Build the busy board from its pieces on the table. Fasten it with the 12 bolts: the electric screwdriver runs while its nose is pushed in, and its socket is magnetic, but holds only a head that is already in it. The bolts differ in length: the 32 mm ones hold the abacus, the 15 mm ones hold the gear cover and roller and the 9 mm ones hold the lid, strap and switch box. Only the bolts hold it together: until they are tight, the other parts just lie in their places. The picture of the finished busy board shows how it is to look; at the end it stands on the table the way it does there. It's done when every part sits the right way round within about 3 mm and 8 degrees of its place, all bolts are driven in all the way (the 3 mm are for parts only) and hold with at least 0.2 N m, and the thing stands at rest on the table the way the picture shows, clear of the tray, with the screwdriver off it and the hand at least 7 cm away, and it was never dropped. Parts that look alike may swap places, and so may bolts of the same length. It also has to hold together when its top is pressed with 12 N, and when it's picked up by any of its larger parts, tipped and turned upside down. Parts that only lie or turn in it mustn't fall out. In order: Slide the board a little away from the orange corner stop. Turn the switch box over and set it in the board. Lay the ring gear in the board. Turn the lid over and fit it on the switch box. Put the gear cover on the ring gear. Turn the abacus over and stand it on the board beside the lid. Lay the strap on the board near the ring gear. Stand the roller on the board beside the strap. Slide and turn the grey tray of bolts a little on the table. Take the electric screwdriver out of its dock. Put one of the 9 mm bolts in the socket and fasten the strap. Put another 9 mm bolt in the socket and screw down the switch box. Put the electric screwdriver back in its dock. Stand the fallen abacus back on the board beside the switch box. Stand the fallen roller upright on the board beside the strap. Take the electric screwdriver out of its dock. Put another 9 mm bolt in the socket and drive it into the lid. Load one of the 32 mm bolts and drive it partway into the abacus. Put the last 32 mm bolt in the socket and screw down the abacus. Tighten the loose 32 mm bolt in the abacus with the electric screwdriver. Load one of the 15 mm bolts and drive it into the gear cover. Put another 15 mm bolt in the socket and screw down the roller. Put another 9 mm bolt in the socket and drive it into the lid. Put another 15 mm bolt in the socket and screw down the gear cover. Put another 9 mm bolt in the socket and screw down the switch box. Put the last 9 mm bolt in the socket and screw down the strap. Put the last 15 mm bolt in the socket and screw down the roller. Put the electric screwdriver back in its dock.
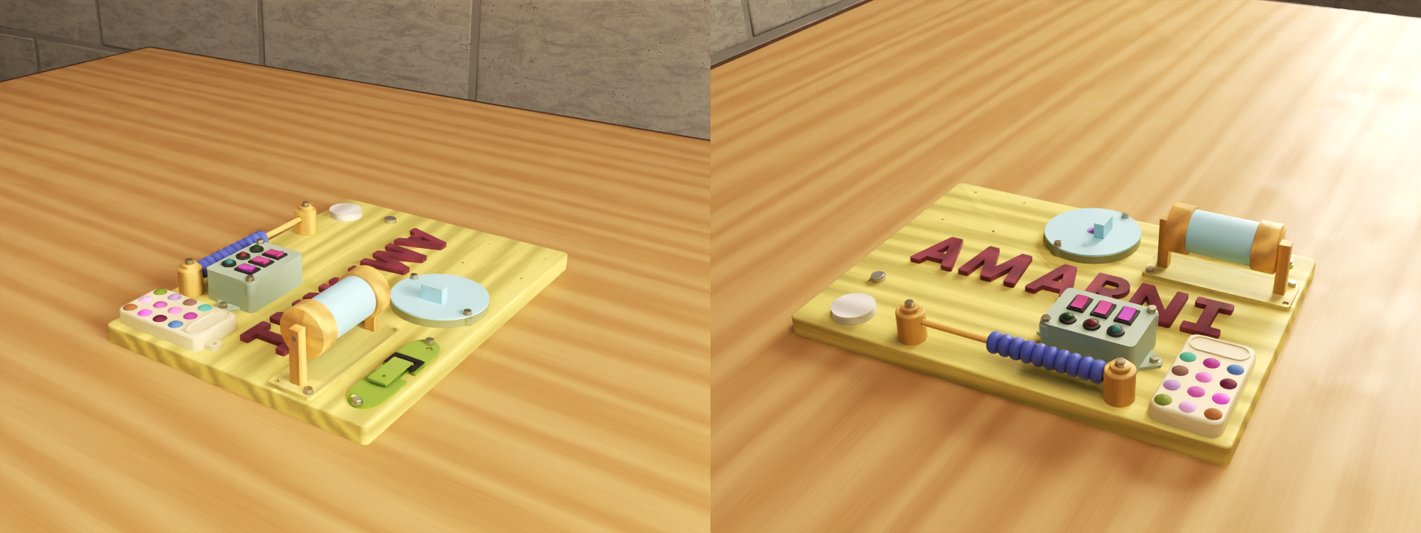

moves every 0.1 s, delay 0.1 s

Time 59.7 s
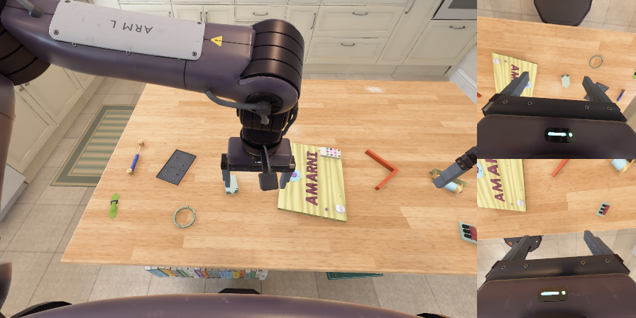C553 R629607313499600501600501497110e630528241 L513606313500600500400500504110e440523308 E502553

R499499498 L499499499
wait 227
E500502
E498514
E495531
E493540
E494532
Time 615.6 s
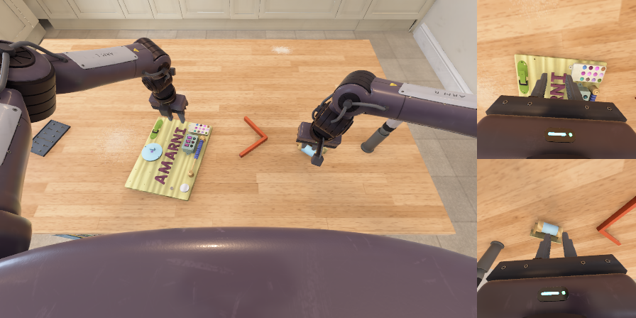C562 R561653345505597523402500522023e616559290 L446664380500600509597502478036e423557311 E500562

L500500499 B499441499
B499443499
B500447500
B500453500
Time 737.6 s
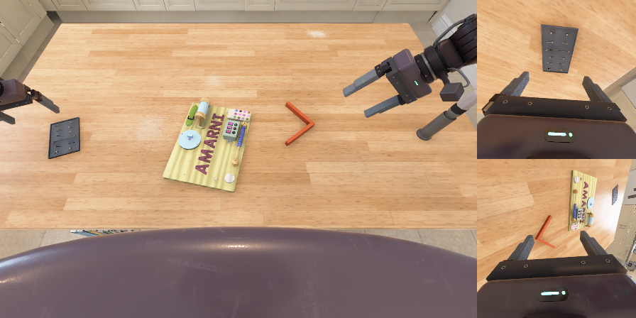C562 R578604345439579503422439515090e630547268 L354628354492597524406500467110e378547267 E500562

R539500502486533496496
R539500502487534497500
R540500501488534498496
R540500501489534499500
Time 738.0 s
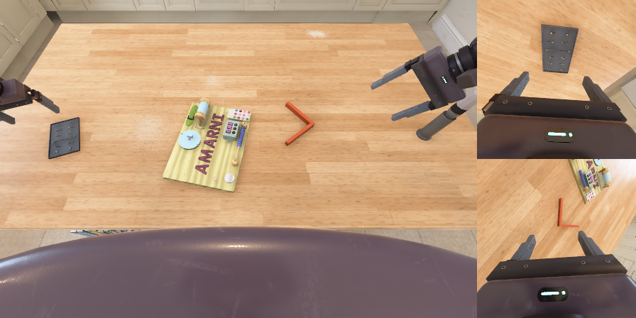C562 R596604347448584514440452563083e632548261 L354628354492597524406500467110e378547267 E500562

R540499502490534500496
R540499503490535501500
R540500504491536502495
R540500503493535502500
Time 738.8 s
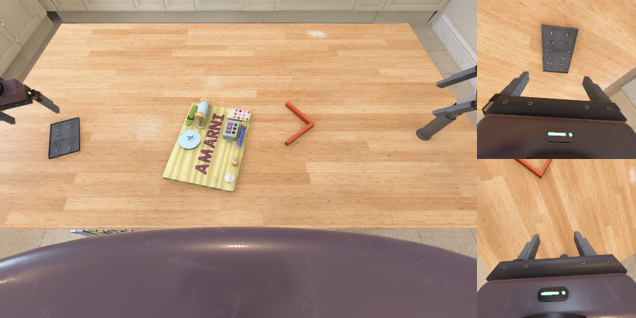C562 R631604348470588538535473590067e634549251 L354628354492597524406500467110e377547267 E500562

R539500502498535507500
R538502501499535508500
R536504501500535509500
R535507501501535510500
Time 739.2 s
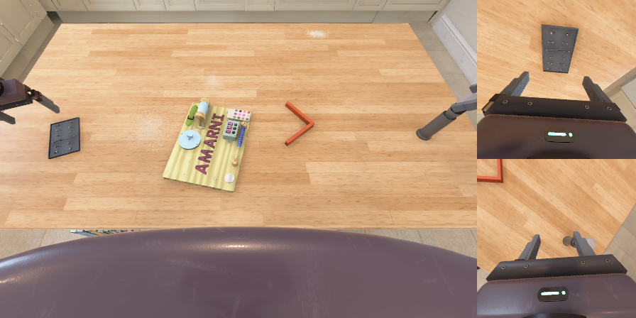C562 R648605349483586548579483559067e635549248 L354628354492597524406500467110e377547267 E500562

R534508502502534510503
R531508503503531510500
R526506502504525508500
R518504500503518506496
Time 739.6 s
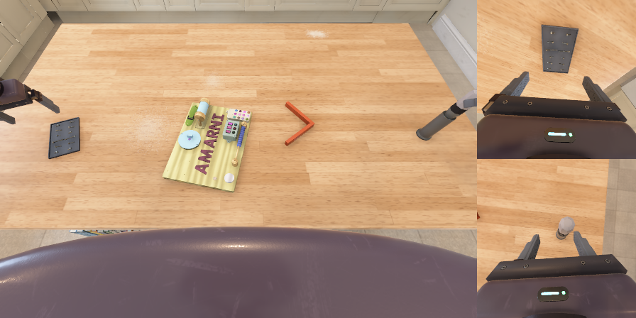C562 R661609351495583556599496514070e635550245 L354628354492597524406500467110e377547267 E500562

R511501499502511504500
R504500499
R500500499500501500500
hold
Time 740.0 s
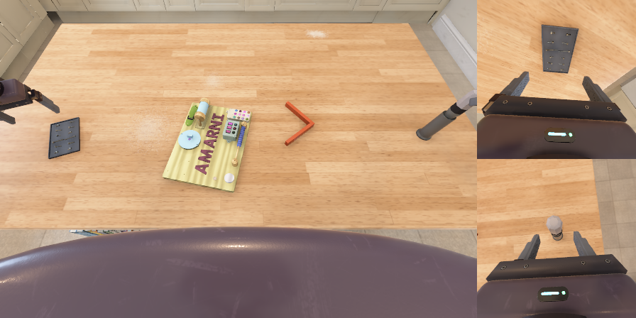C562 R666610351499581558600501500064e635550244 L354628354492597524406500467110e377548267 E500562

hold
hold
hold
R500499499
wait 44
R499502501500502500500
R499506503500505500500
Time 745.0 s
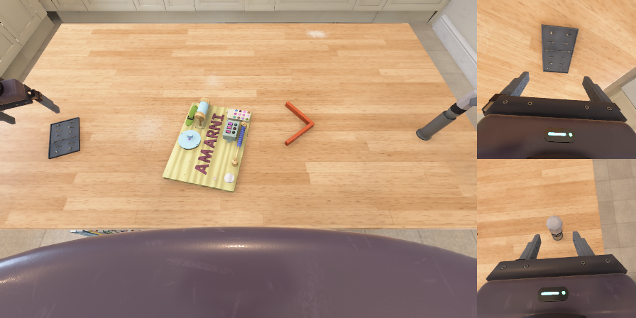C562 R666610351499581558600501500064e635550244 L354628354492597524406500467110e377547267 E500562

R498512507500509500500
R498517510500514500500
R498519511500515500500
R498519510500515500500
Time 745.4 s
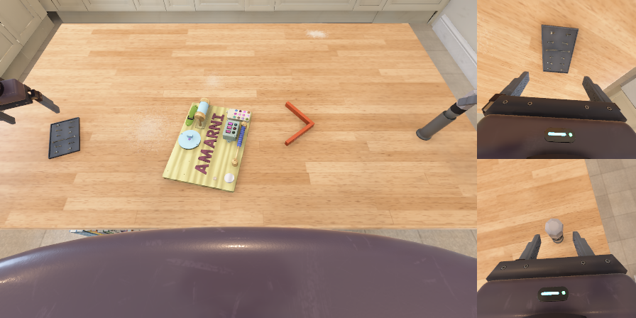C562 R665616355509582557599501484064e635550246 L354628354492597524406500467110e377547267 E500562

R499516509500511499500
R501512508500507499500
R502510506
R502509504
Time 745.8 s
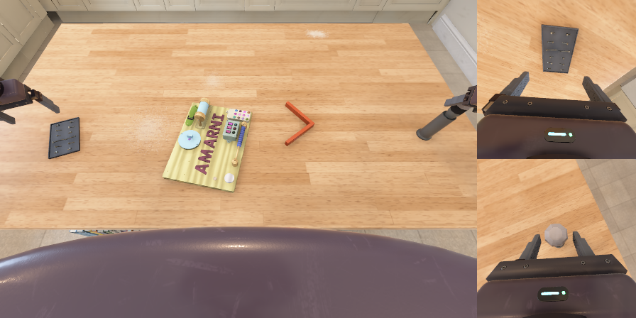C562 R665623360517582555595500469064e635552251 L354628354492597524406500467110e377547267 E500562

R502506503
R501503502501500500500
R500501501
hold
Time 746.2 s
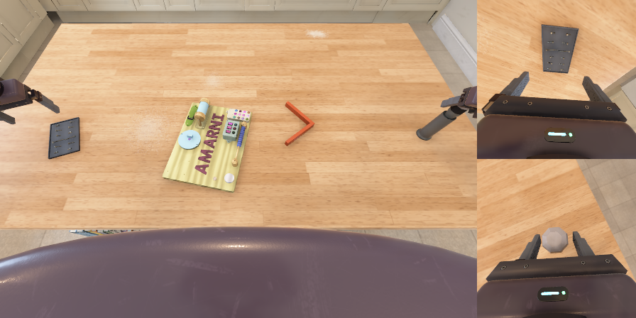C562 R665626361517581555595501469064e634552253 L354628354492597524406500467110e377547267 E500562

hold
R500499499500500500460
R500499499500500500460
R499499499500500500460
hold
R500499499
R500499499500500500460
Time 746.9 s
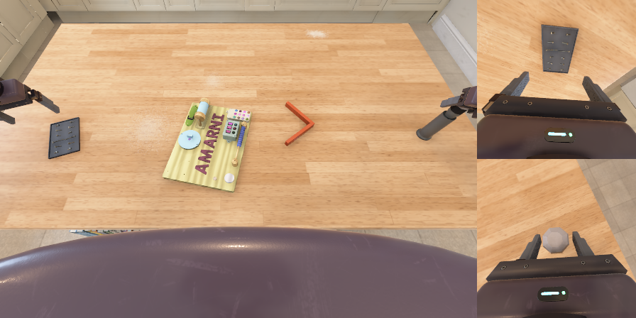C562 R665626361517582555595501469057e634553253 L354628354492597524406500467110e377547267 E500562

R500499499500500500460
R499499499500500500490
R499500499500500500490
R499500499500500500490
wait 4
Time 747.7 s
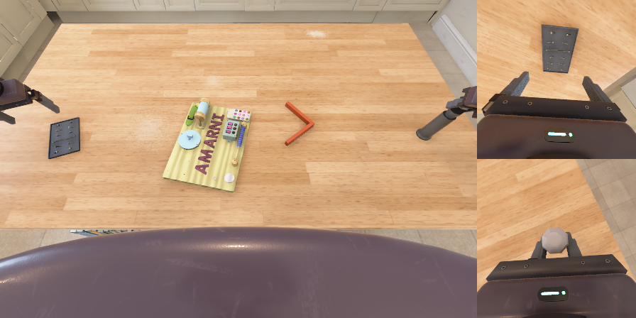C562 R665626362518581555595500469034e634553253 L354628354492597524406500467110e377547267 E500562

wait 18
R499497499
R500494499
R499487499
R499479499501500500500
R499472499
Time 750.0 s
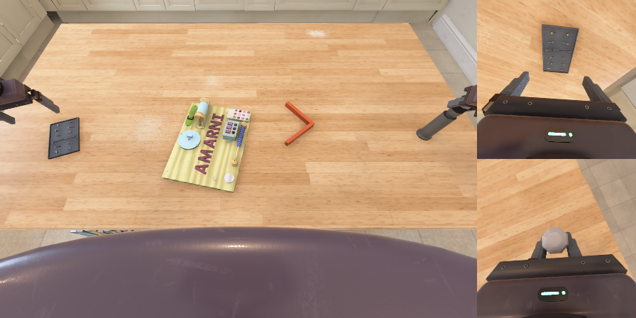C562 R665624361517582555595500469034e634552253 L354628354491597524406500467110e377547267 E500562

R500466500501500500500
R501463499
R501461498
R500462499
